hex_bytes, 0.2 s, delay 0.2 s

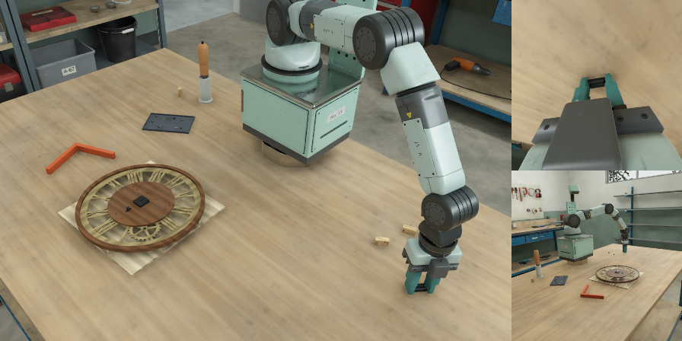R 360 778 613, 0 100 0, -100 0 -8, 32. Camera 791, 1 62 79, 100 -2 0

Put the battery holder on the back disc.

7F280C7B3800800800FFF
